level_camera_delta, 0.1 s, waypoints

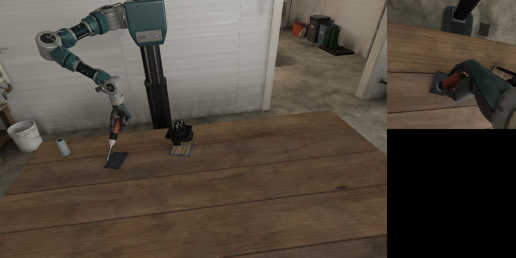R -420 623 956, -28 74 -60, 32 67 67, 26, tips 16 26 124, 23 68 125, 7 67 125, -10 43 56, -22 42 51. Base. Camera 761, -3 56 83, 100 6 0

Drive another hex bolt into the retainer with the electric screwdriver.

R488478471524500488485t502531489i498483495m499485494r500499501l501499500 B499501500
